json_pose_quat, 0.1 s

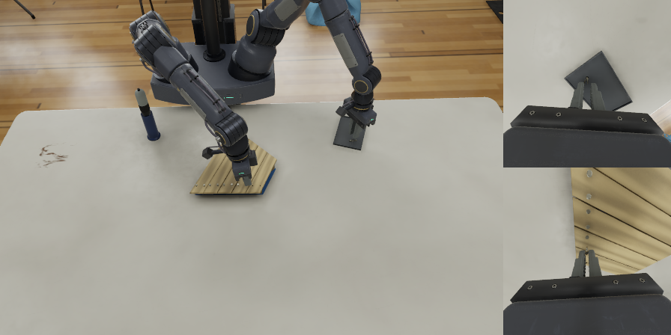R 563 130 62, -1 15 -99, -100 -9 -1, 6. L 357 492 42, 0 0 -100, -87 -49 0, 12. Base. Camera 1290 173 1011, -63 -2 -77, 1 100 -4
{"right": {"position": [0.563, 0.130, 0.062], "rotation": [0.052, -0.736, 0.673, 0.052], "gripper": 0.006}, "left": {"position": [0.357, 0.492, 0.042], "rotation": [0.000, -0.864, 0.503, 0.000], "gripper": 0.012}, "base": [0.000, 0.000, 0.000]}

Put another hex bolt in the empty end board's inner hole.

{"right": {"position": [0.563, 0.130, 0.060], "rotation": [0.053, -0.736, 0.673, 0.052], "gripper": 0.000}}
